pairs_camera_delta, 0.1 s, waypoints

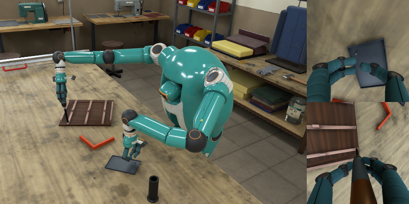R -511 -17 1583, 8 99 9, 3 9 -100, 19, tips 0 -18 143, 12 16 145, -12 19 146. L -102 265 1323, 0 85 53, -54 44 -71, 6, tips 0 12 129, 12 -11 130, -12 -11 131. Base. Camera 890, 5 -88 -47

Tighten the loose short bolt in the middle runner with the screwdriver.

R: position x=-1 y=-6 z=+1 rotation rx=+0.1 ry=-0.1 rz=-0.5 grip=-15 thumb thumb_x=+0 thumb_y=+27 thumb_z=-14 index index_x=+0 index_y=-21 index_z=-9 middle middle_x=+0 middle_y=-22 middle_z=-9 | L: position x=+0 y=+1 z=+0 rotation rx=-0.4 ry=+0.4 rz=+0.0 grip=-1 thumb thumb_x=+0 thumb_y=+0 thumb_z=+0 index index_x=+0 index_y=+0 index_z=+0 middle middle_x=+0 middle_y=+0 middle_z=+0 | base forward=+0 left=+0 turn_left=+0.0
